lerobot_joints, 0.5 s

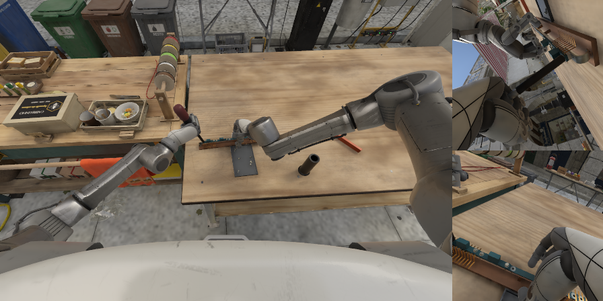R joints 68 41 -111 106 7 -47 127, 586 -40 28, -3 26 -96, 99 11 0, 21, tips 16 25 122, 17 77 123, 7 47 80, -11 44 71. L joints 12 39 -35 96 -132 -10 92, 632 144 128, 100 6 -7, -7 98 -19, 0, tips 23 -68 113, 22 -45 68, 5 -43 69, -10 -41 63. Torso joints 759. Base. Head 0 58. Camera 124 1 683, 53 0 -85, 0 -100 0
{"right_j1.pos": 68.2, "right_j2.pos": 41.4, "right_j3.pos": -111.2, "right_j4.pos": 105.5, "right_j5.pos": 6.9, "right_j6.pos": -46.6, "right_j7.pos": 126.7, "right_grip.pos": 20, "right_thumb_x.pos": 15.5, "right_thumb_y.pos": 25.1, "right_thumb_z.pos": 121.8, "right_index_x.pos": 17.1, "right_index_y.pos": 76.8, "right_index_z.pos": 123.1, "right_middle_x.pos": 7.0, "right_middle_y.pos": 46.9, "right_middle_z.pos": 79.8, "right_ring_x.pos": -11.0, "right_ring_y.pos": 43.6, "right_ring_z.pos": 71.2, "left_j1.pos": 11.9, "left_j2.pos": 38.9, "left_j3.pos": -35.1, "left_j4.pos": 96.1, "left_j5.pos": -131.8, "left_j6.pos": -10.3, "left_j7.pos": 91.6, "left_grip.pos": 0, "left_thumb_x.pos": 23.4, "left_thumb_y.pos": -68.1, "left_thumb_z.pos": 112.7, "left_index_x.pos": 22.3, "left_index_y.pos": -45.3, "left_index_z.pos": 68.3, "left_middle_x.pos": 5.4, "left_middle_y.pos": -43.4, "left_middle_z.pos": 69.0, "left_ring_x.pos": -10.4, "left_ring_y.pos": -40.8, "left_ring_z.pos": 63.1, "t1.pos": 759.4, "forward.pos": 0.0, "left.pos": 0.0, "turn_left.pos": 0.0, "pan.pos": 0.0, "tilt.pos": 58.1}

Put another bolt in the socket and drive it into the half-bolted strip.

{"right_j1.pos": 68.2, "right_j2.pos": 41.4, "right_j3.pos": -111.3, "right_j4.pos": 105.6, "right_j5.pos": 6.8, "right_j6.pos": -46.6, "right_j7.pos": 126.7, "right_grip.pos": 20, "right_thumb_x.pos": 15.0, "right_thumb_y.pos": 25.1, "right_thumb_z.pos": 121.8, "right_index_x.pos": 17.3, "right_index_y.pos": 77.1, "right_index_z.pos": 122.7, "right_middle_x.pos": 6.2, "right_middle_y.pos": 47.0, "right_middle_z.pos": 79.5, "right_ring_x.pos": -11.0, "right_ring_y.pos": 43.9, "right_ring_z.pos": 70.9, "left_j1.pos": 13.2, "left_j2.pos": 41.5, "left_j3.pos": -40.1, "left_j4.pos": 91.8, "left_j5.pos": -131.5, "left_j6.pos": -23.2, "left_j7.pos": 101.4, "left_grip.pos": 0, "left_thumb_x.pos": 24.4, "left_thumb_y.pos": -70.9, "left_thumb_z.pos": 110.8, "left_index_x.pos": 21.3, "left_index_y.pos": -45.3, "left_index_z.pos": 67.3, "left_middle_x.pos": 5.2, "left_middle_y.pos": -47.4, "left_middle_z.pos": 66.0, "left_ring_x.pos": -10.7, "left_ring_y.pos": -43.3, "left_ring_z.pos": 60.2, "t1.pos": 759.3, "forward.pos": 0.0, "left.pos": -0.1, "turn_left.pos": 0.0, "pan.pos": 0.0, "tilt.pos": 58.0}
